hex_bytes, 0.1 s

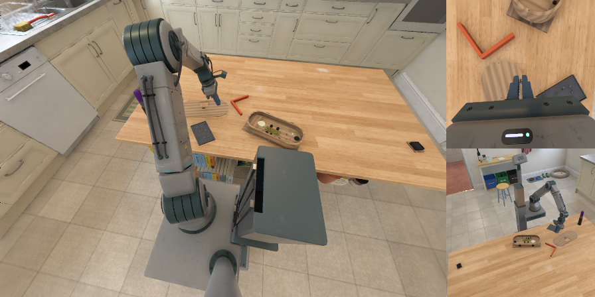R -27 559 647, 34 94 -3, -5 -1 -100, 6. Base. Head -80 58. Camera 667, 0 85 53, 100 0 0

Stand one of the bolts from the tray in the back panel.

88275485F7FD68A827FFF800800800800800
